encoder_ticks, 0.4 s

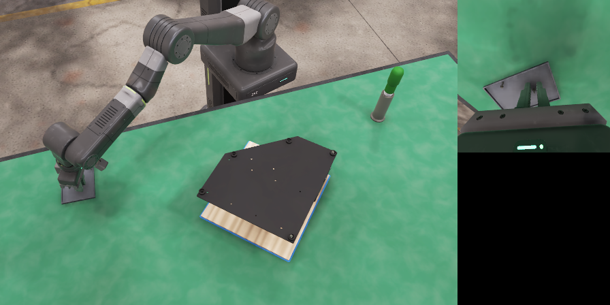R joints 70 74 30 -6 73 58, 233 -738 17, -8 -8 -99, 80 -60 -1, 12. Torso joints 380. Camera 996 -699 1057, -49 31 -81, 53 85 0
2847,2888,2385,1984,2881,2709,12,380

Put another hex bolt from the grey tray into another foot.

2848,2890,2383,1984,2881,2708,12,380
